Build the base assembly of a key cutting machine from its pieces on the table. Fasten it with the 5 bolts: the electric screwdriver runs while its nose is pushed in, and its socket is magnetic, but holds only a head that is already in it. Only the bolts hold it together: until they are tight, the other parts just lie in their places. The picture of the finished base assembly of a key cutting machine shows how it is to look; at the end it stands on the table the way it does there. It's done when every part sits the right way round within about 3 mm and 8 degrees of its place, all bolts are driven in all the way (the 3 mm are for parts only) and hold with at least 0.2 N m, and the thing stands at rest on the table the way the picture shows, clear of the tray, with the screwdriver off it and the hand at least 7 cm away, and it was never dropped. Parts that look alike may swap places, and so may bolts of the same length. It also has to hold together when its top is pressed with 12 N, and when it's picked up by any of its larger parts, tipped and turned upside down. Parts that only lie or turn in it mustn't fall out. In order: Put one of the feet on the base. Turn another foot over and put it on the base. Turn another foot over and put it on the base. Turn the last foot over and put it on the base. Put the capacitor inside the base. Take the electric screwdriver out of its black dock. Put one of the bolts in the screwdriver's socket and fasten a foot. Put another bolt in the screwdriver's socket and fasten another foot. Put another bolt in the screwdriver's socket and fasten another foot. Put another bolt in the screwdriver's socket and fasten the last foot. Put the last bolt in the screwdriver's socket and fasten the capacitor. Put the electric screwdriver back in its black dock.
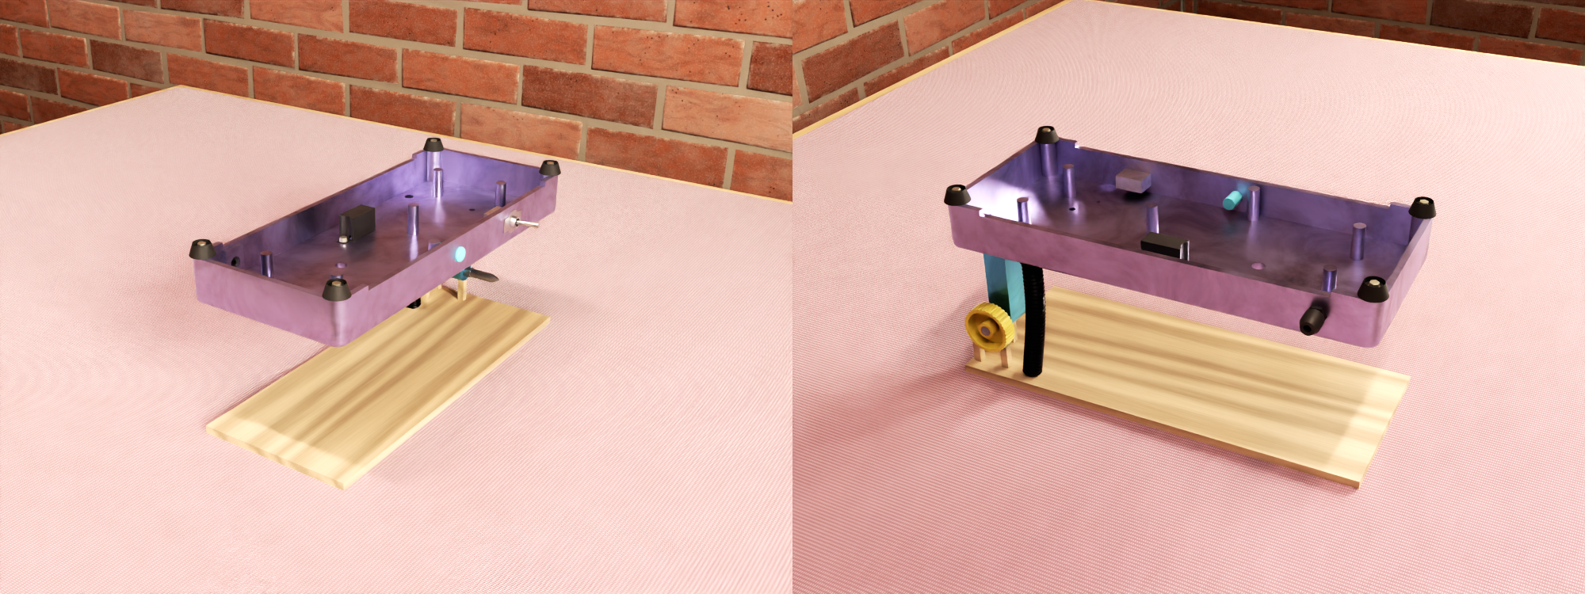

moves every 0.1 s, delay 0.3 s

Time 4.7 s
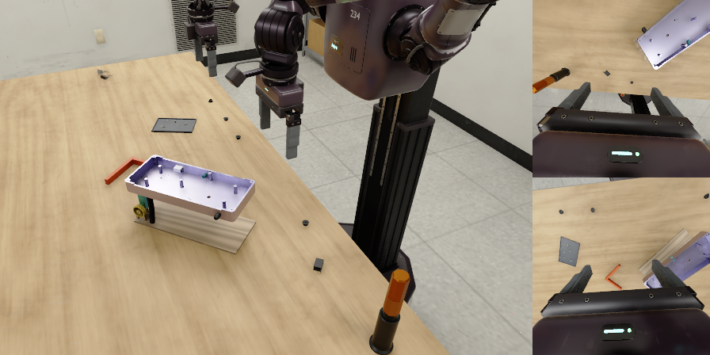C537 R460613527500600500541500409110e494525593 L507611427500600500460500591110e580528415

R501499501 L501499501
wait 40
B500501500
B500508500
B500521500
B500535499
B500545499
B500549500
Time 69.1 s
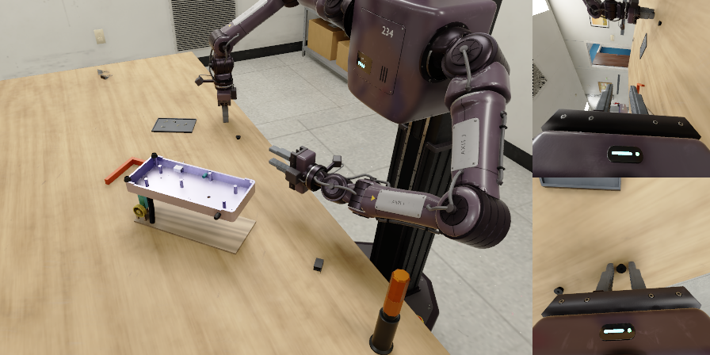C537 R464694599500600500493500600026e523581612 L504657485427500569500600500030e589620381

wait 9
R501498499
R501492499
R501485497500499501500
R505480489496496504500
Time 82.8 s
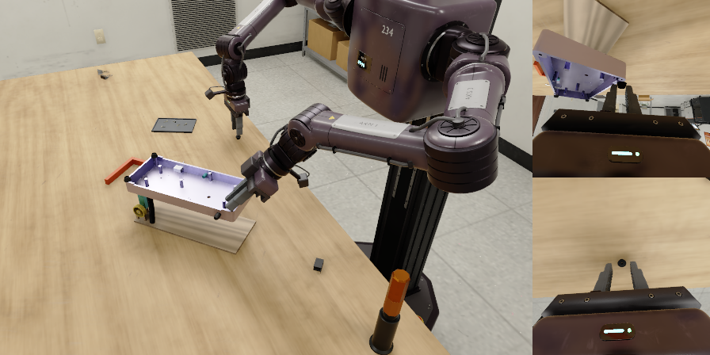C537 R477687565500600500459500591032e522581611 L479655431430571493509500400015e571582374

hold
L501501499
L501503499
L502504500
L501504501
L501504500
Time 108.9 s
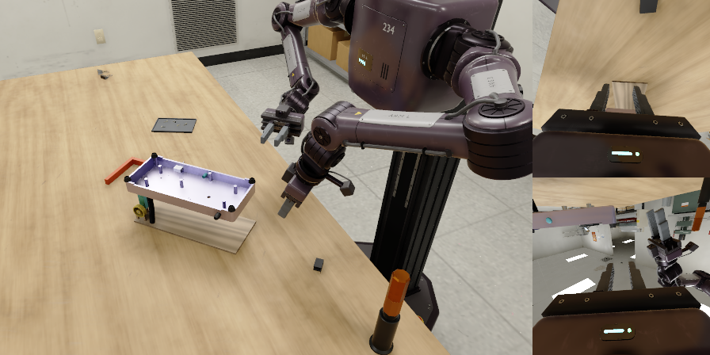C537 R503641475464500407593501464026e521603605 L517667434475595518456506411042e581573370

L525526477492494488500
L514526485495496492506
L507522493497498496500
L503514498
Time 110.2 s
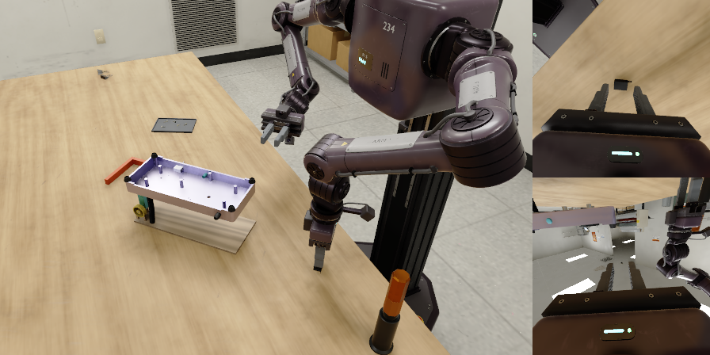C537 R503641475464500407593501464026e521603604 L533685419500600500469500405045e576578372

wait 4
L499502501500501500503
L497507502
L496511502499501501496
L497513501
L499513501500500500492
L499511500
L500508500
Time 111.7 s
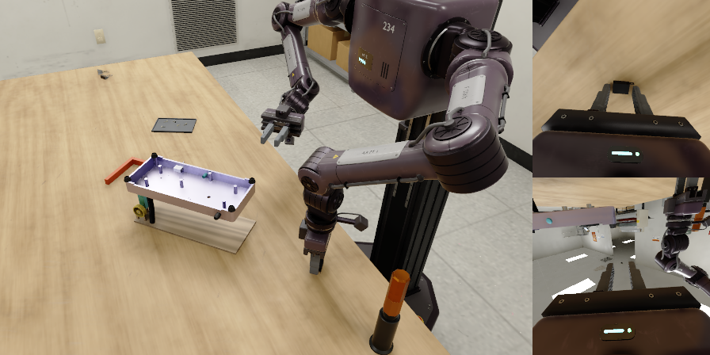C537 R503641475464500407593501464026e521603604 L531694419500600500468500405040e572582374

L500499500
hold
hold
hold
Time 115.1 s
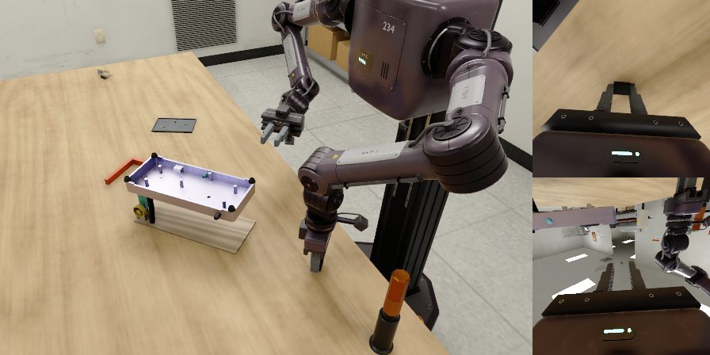C537 R503641475464500407593501464026e521603604 L531693419500600500468500405028e572582374

L497483506509465509500
L495489505511459510500e533502492
L495490505512457510500
L494489505514458509500
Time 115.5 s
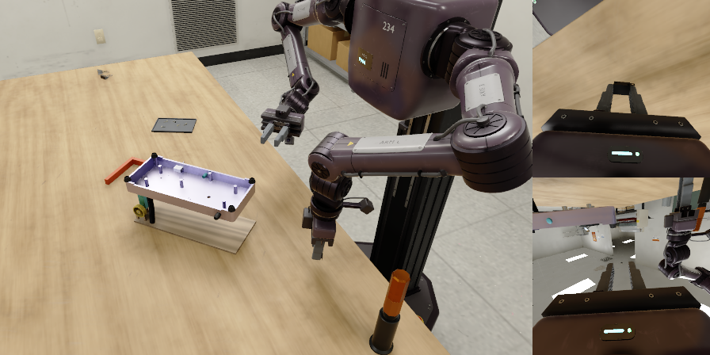C537 R503641475464500407593501464026e521603604 L530683421491599505497505400028e580579370

L495489505517459508500
L495488505519459508500
L495488505521460507500
L495488504524462506500
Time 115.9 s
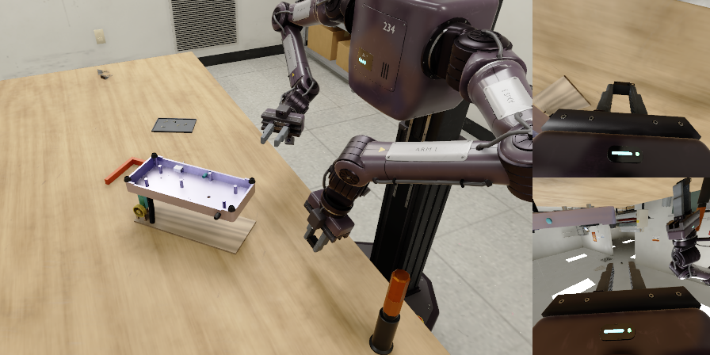C537 R503641475464500407593501464026e521603605 L527678424469594514561531428028e599581367

L494488504526463506500
L495488505527464505500
L496488506529465504500
L496488506531467503500
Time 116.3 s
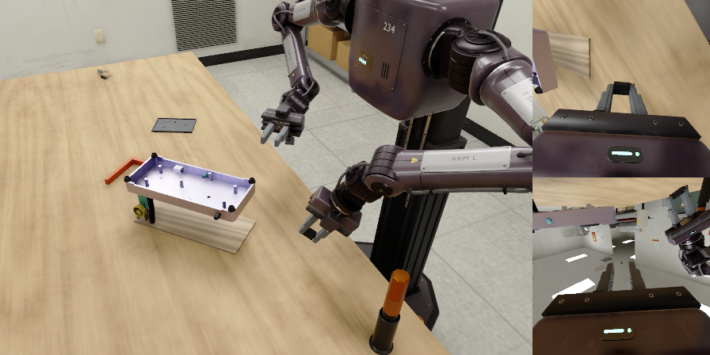C537 R503641475464500407593501464026e521603604 L525673425450584521584553490028e614582368

L496487506533469502500
R502500498 L495487505534471502500
R505502493 L495487505536472502500
R511504486 L496487505538474501500
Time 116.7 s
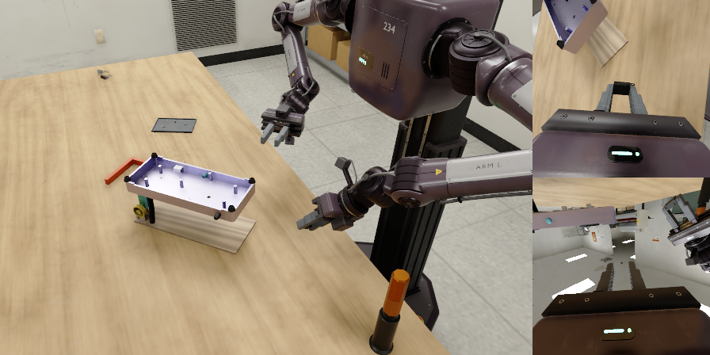C537 R503641475464500407593501464026e521603604 L522667428434569528570544556028e623582370

R517505476 L496487504539477500500
R521506469 L496486504540479500500
R524507465 L496486505540480499500e494504498
R526507464 L497487505541482499500
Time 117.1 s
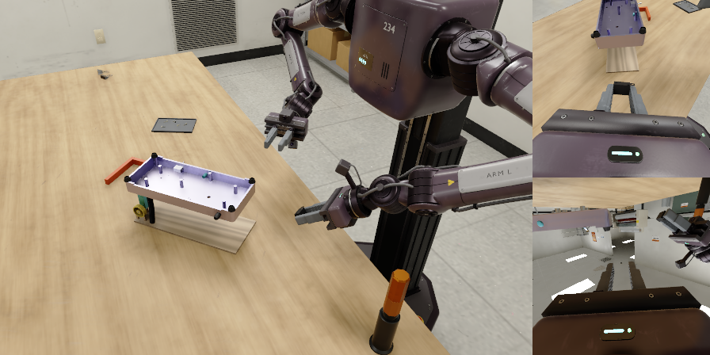C537 R506643470464500407593501464026e521607602 L520662429422553532542506591028e626582370

R525507464 L496486505543485499500
R520505466e505529467 L497487506544488498500
R510502470 L497487505544490498500
R502501476 L497487505544492498500
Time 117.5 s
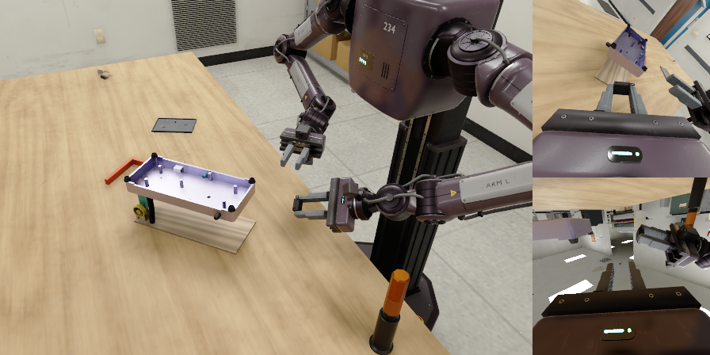C537 R518646452464500407593501464026e523628587 L518656431412530536512440579028e623585370

R498500483 L497487505542494498500
R497500490 L498489504536495499500
L499492503525497499500
L500495503514499500500e492506500
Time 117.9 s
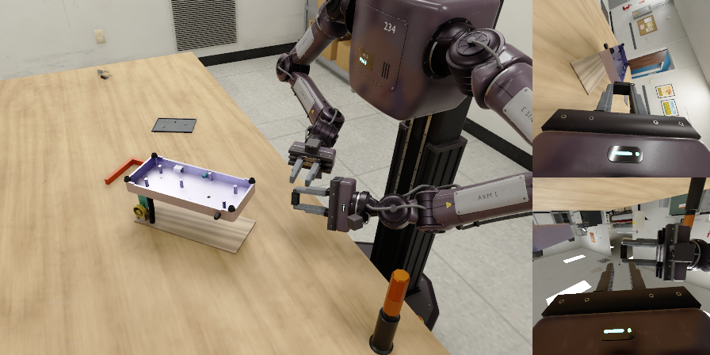C537 R520647440464500407593501464026e524635576 L517650433408509538501403526028e619590370

L500497502506499500500
hold
hold
hold
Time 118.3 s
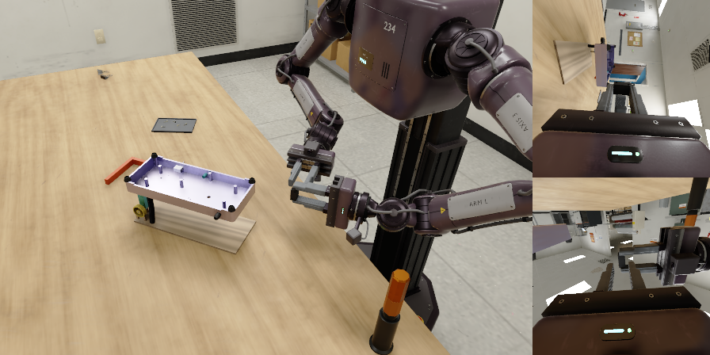C537 R519647439464500407593501464026e524635575 L516648434407500536500400500028e616594370

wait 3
R500499500
R499500496
R497501491499500500503
R496501489
R496499488500500500500
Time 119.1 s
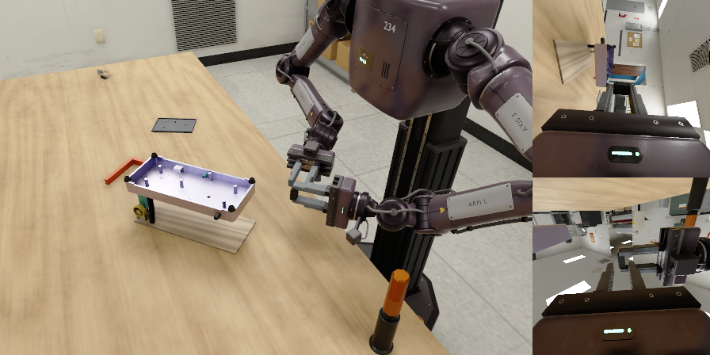C537 R519647439464500407593501464026e524635575 L516648434407500536500400500028e616594370

R497499489
R499499492500500500503
R499499496500500500495
hold
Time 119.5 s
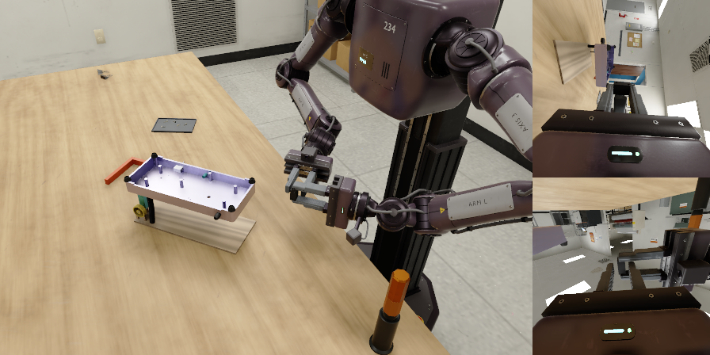C537 R517648433464500407593501464029e523637570 L516648434407500536500400500028e616594370

hold
R501500502500500500471
hold
hold
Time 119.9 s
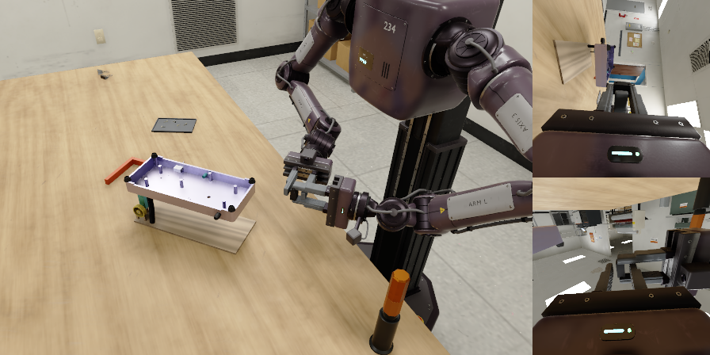C537 R517648431464500407593500464029e523638568 L516648434407500536500400500028e616594370

R501499501
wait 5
L500499501500500500518
hold
hold
hold
hold
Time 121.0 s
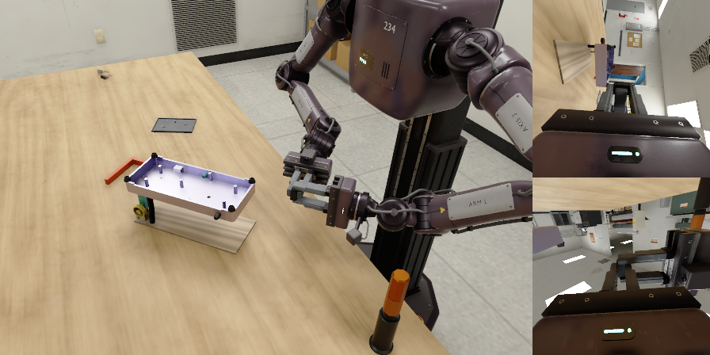C537 R517648431464500407593500464013e523638568 L516648434407500536500400500028e616594370

hold
hold
hold
hold
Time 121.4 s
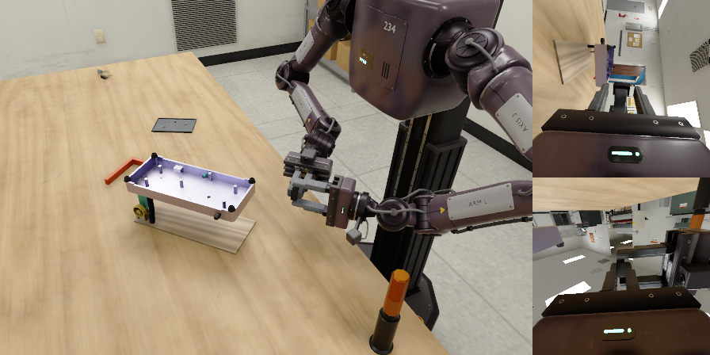C537 R517648431464500407593500464013e523638568 L516648433407500536500400500046e616594370

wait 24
L503500501
L508499498
R501499502 L513500493
R502499505 L516502485
R502499508501499501500 L511504477
R501498509503498501500 L499507471
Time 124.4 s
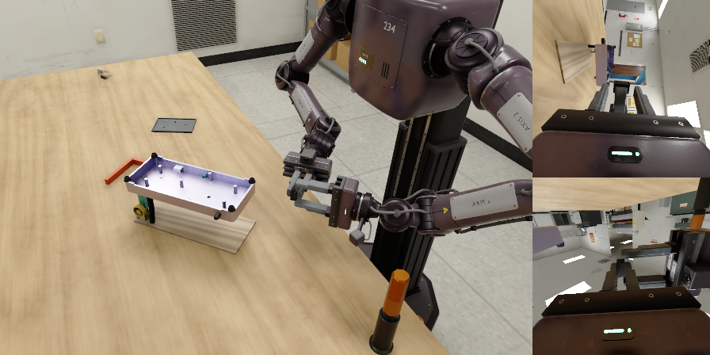C537 R517648431464500407593500464013e523638568 L518648432407500536500400500046e617593370

R497496507506495502500 L490508471
R490493504512490505500 L489505479
R484492502518486508500e460464511 L493503489
R480493502522483510500 L498501496
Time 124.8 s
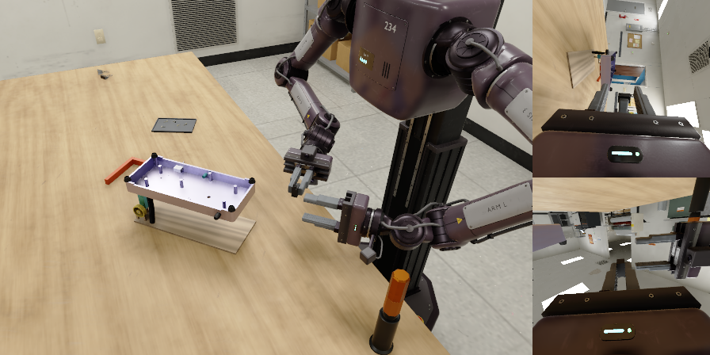C537 R517647434466503406594503467013e522636571 L521650421407500536500400500046e621589370

R476497503525481511500
R472501505527479511500
R469504506528479511500
R467505507528480511500
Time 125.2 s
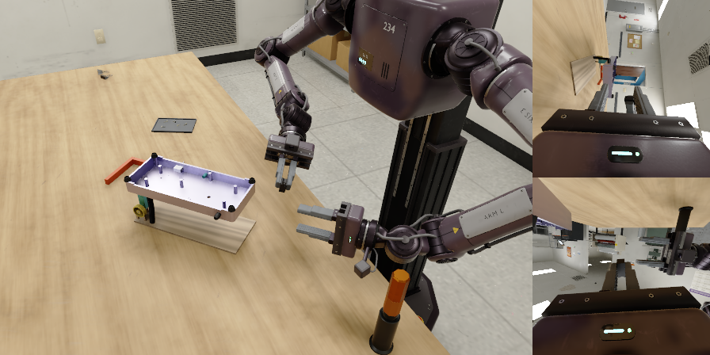C537 R509645434486527405597521491013e507622576 L518652416407500536500400500046e620590370

R467505507528480512500
R467504508528480512500e474459451
R467504509528479511500
R466503509528479511500
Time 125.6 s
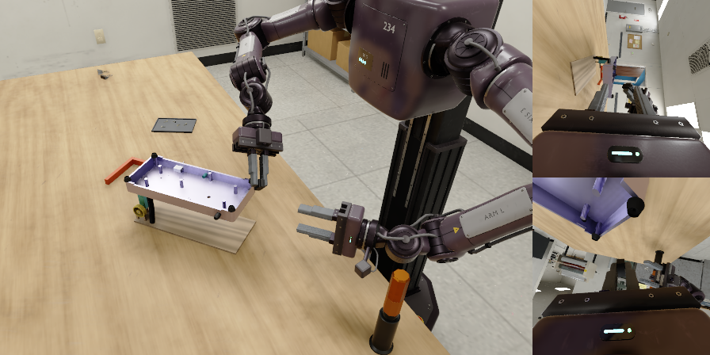C537 R493647437506567426586533538013e489601564 L518652416407500536500400500046e621590370

R467502509528480511500e494450435
R467502510528480512500e504442431 Le497500499
R466503510526481512500e515448431
R469506509521484510500e522463437
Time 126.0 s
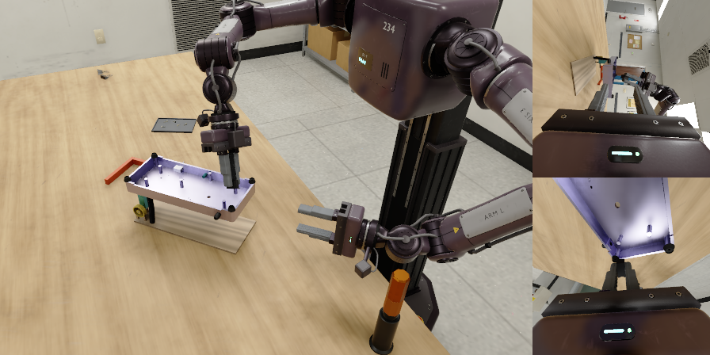C537 R480648440511590458567524570012e483587546 L518652416407500536500400500046e621590370

R474509508515488507500e522480450
R482510507508493504500
R490509505e508499486
R496507504500500501500
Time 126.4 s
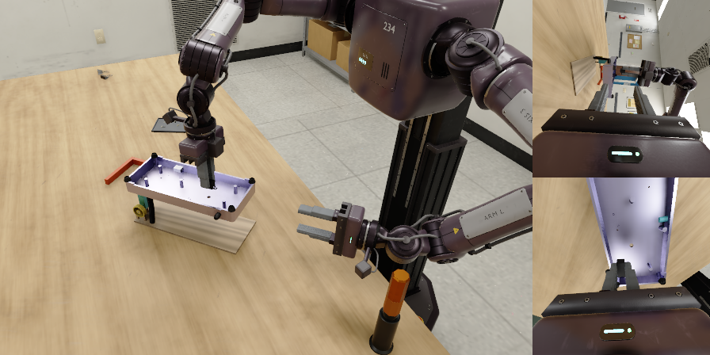C537 R464652445502600497541501591012e490564514 L518652416407500536500400500046e620589370

hold
hold
hold
hold
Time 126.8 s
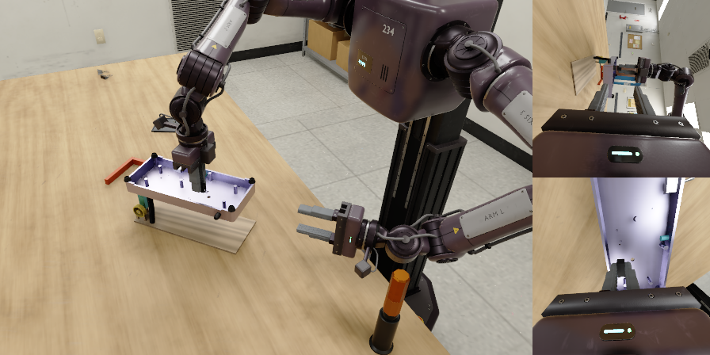C537 R461654446500600500540500592013e491563511 L518652416407500536500400500046e621590370

hold
hold
hold
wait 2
R499499502
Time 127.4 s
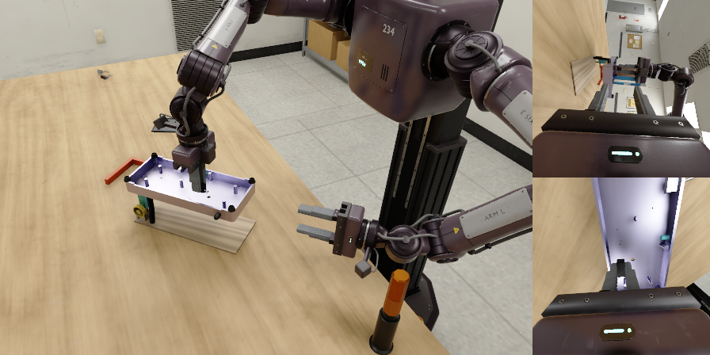C537 R461654445500600500540500592013e491563511 L518652416407500536500400500046e621590370

R492500505
R484502508
R477503511
R477506511
R485512508
R494515505
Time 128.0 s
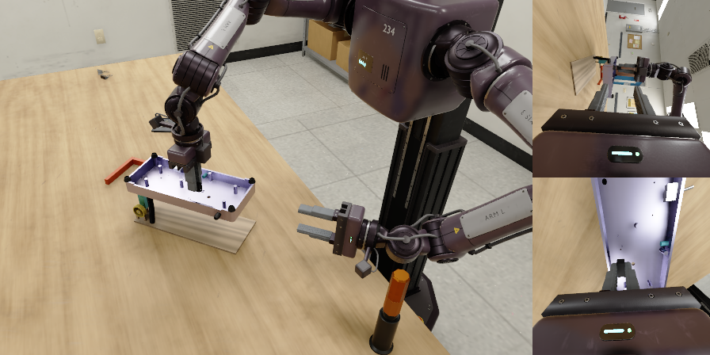C537 R457655447500600500540500592013e491564511 L518652416407500536500400500046e621590370

R499515503
R501512502
R501505501
hold
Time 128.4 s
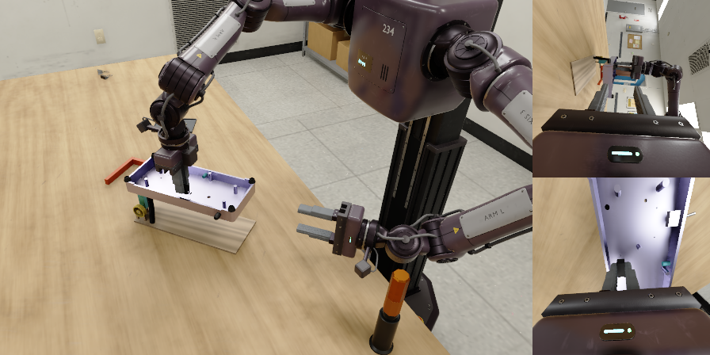C537 R450660450501600500540500592013e491568509 L518652416407500536500400500046e621590370

hold
hold
R501500502
R501501502
R501503502
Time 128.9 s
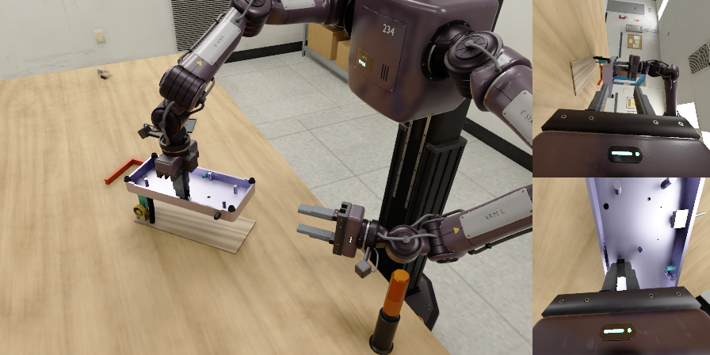C537 R450663450500600500540500592013e492570509 L518652416407500536500400500046e621590370

R501504502
R501499502
hold
hold
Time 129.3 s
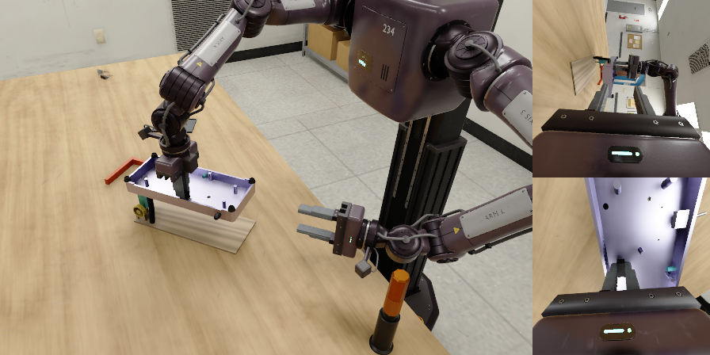C537 R450664450500600500540500592013e492571509 L518652416407500536500400500046e621590370

hold
hold
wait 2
R501498502
R501497503
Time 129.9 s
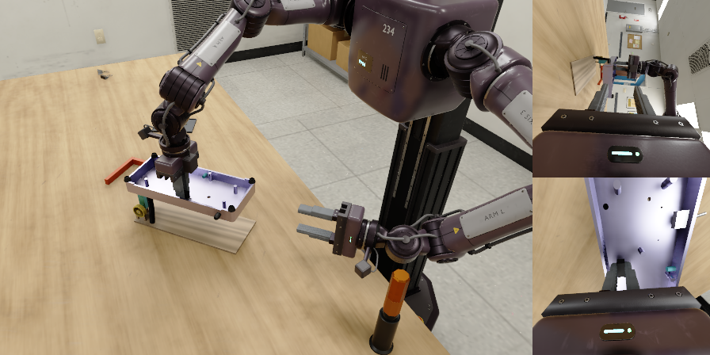C537 R450664450500600500540500592013e492570509 L518652416407500536500400500046e621590370

hold
hold
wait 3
R502500502
R502501502
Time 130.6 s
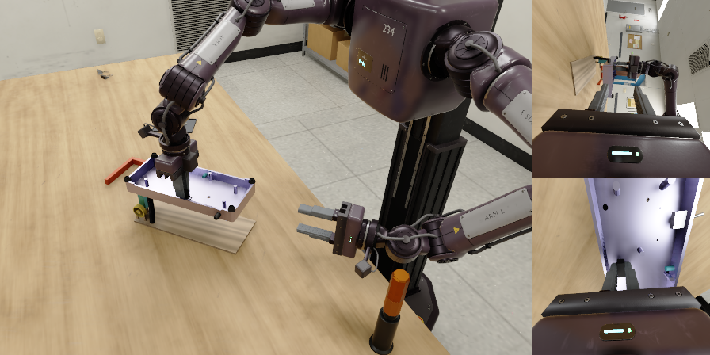C537 R450663450500600500540500592013e491570509 L518652416407500536500400500046e621590370

R501502503
R501503503
R501503502
R502503502
R502503502
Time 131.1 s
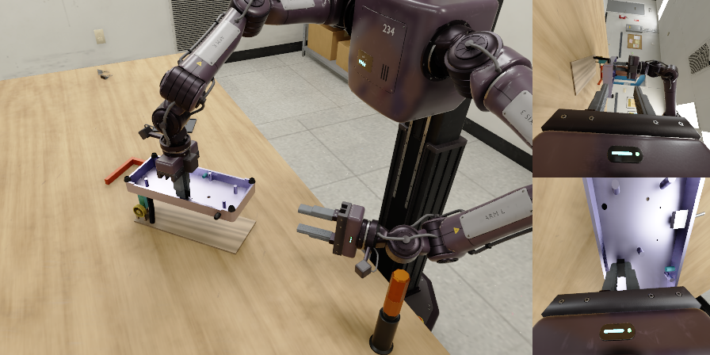C537 R450664450500600500540500592013e491570510 L518652416407500536500400500046e621590370

R501499502500500500500
hold
hold
R502499502
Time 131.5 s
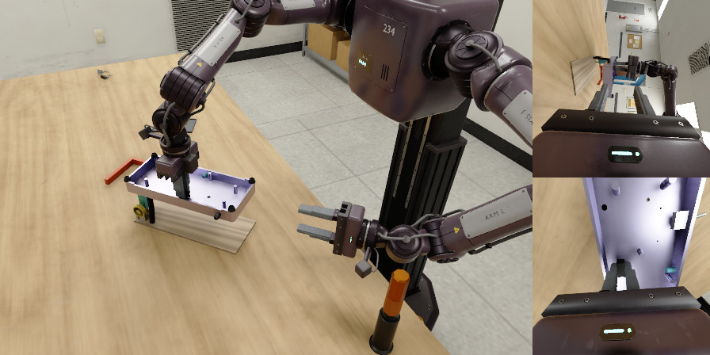C537 R450664450500600500540500592013e491571509 L518652416407500536500400500046e621590370

hold
hold
R502499502500500499515
R502499502500500499506
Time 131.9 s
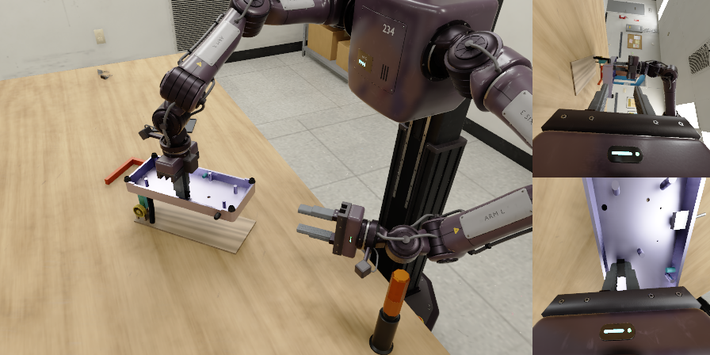C537 R450664450500600500540500592013e491571510 L518652416407500536500400500046e621590370

hold
hold
hold
hold
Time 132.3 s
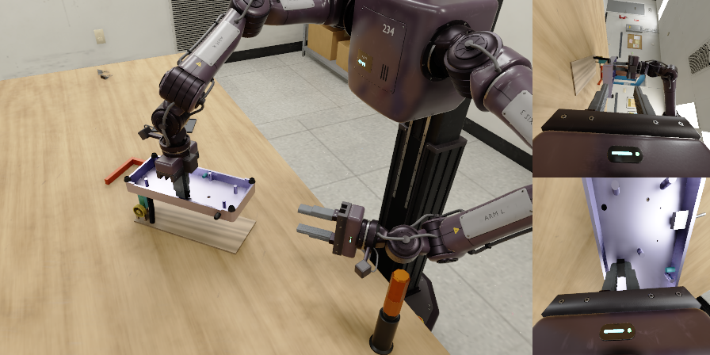C537 R450664450500600500540500592013e491571509 L518652416407500536500400500046e621590370

hold
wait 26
R501495502 L499494501
R502489502 L496487500
R502482503500498501500 L492476498
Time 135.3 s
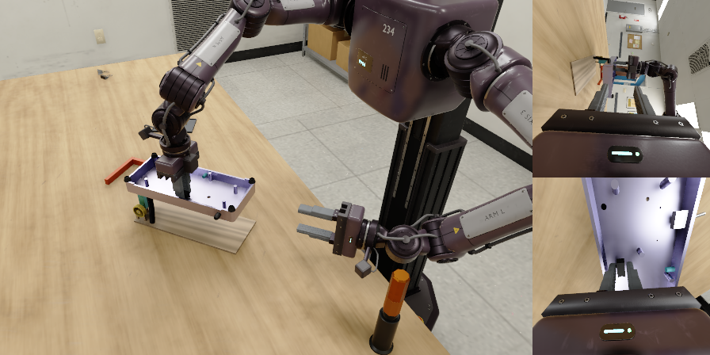C537 R450664450501600500540500592019e491571509 L518652416407500536500400500046e621590370

R502477506499496502500 L489465496
R502475510498491505500 L487458495
R503475515498486508500 L486456495
R504476521497478512500e490479544 L489464496
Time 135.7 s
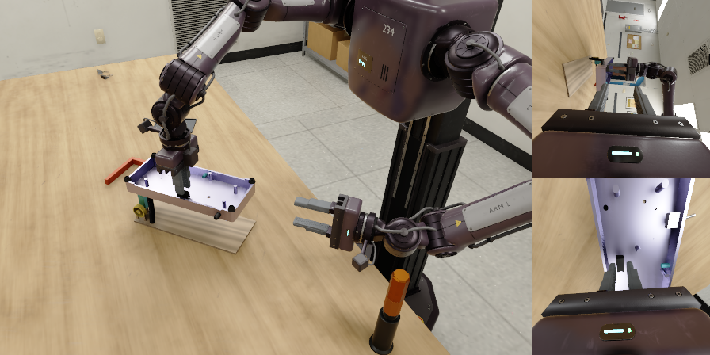C537 R450659451499600500538501593019e491568511 L515644415407500536500400500046e623587370

R504477527495471516500 L493477497
R505479530494467519500 L497488500
R507480530495465519500
R509481530495465519500
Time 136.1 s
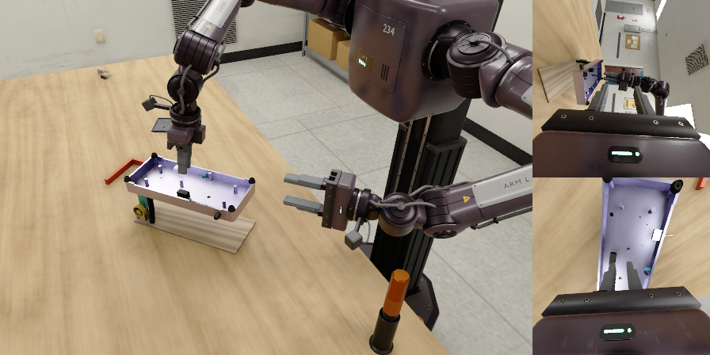C537 R451648458485599493510508599019e487558526 L510628412407500536500400500046e631579372

R509482530494466519500
R509483529495467518500e516513572
R508483527495469517500
R507486521496476513500 L500499501
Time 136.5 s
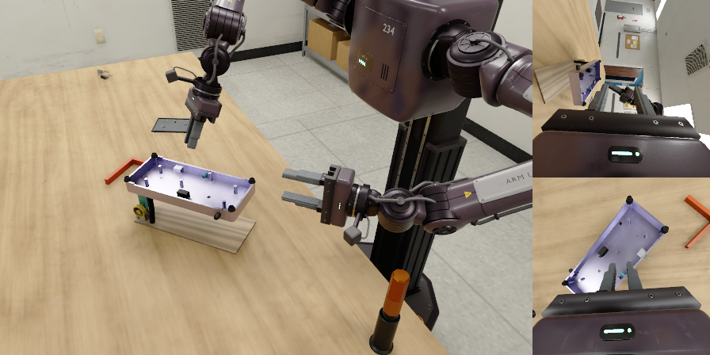C537 R454638473464587468449510586019e490550564 L509626412407500536500400500046e632579373

R505491513498484509500e516517533
R503496506499492505500
R502499502500497501500
hold
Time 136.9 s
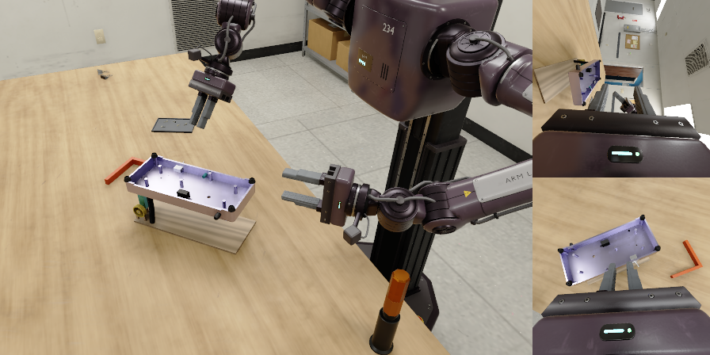C537 R457632482461578450422501563019e497556585 L509626413407500536500400500046e632579373

hold
hold
B500496500
B500484500
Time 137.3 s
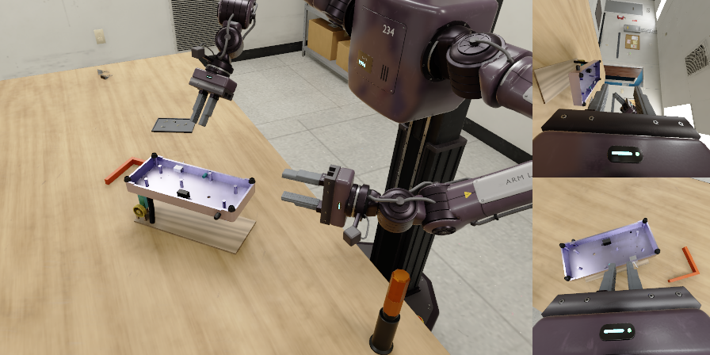C537 R457632482462577448419499559019e499559589 L509626412407500536500400500046e633579373

B500470500
B500458500
B500449499
B500446499
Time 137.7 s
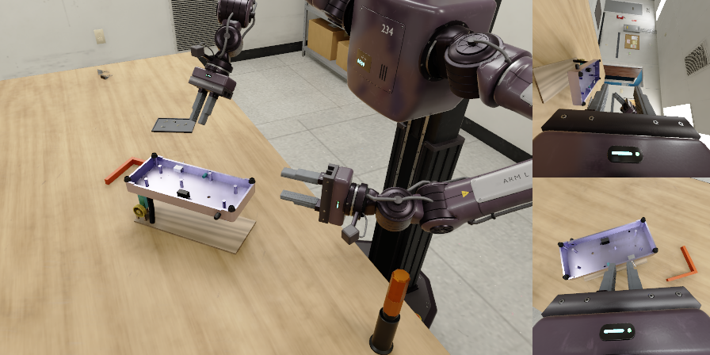C537 R456631485462577449419499559019e498559592 L508626415407500536500400499046e632579376

B500448500
B500455500
B500466500
B500480500
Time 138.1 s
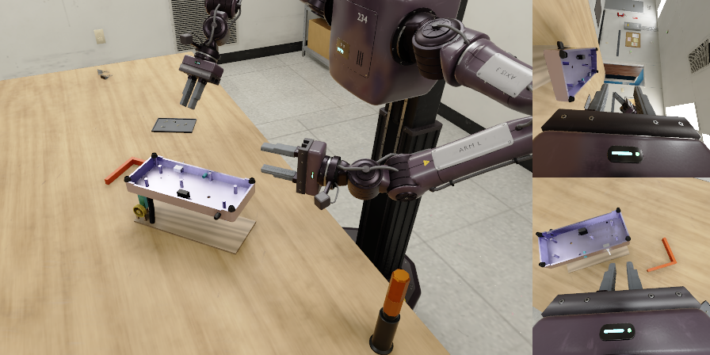C537 R445632511462577448419500559019e488559617 L496626441407500536500400500046e620579400

hold
hold
hold
hold
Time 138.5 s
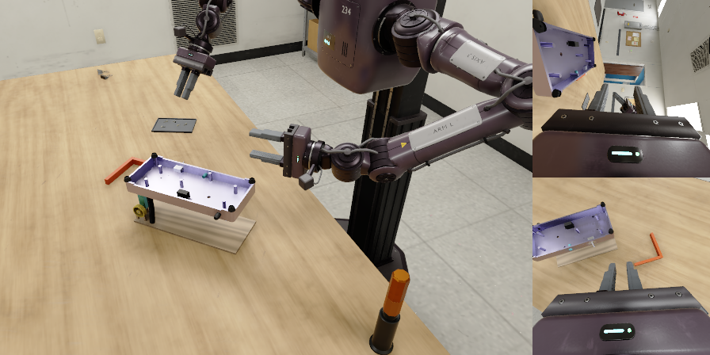C537 R441632520462577448419500559019e483559626 L492626450407500536500400500046e616579410

hold
hold
hold
hold
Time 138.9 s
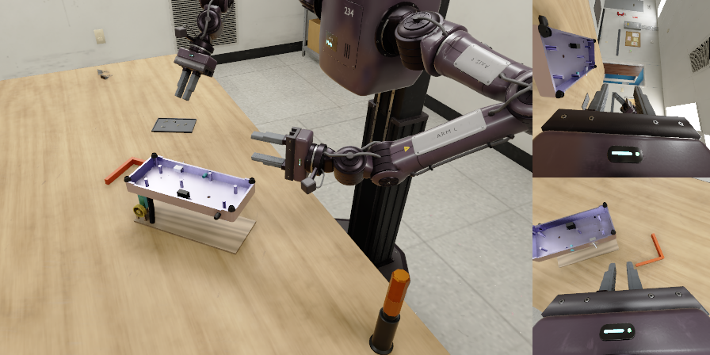C537 R442632518462577449419499559019e484559626 L493626448407500536500400500046e617579409

hold
hold
hold
hold
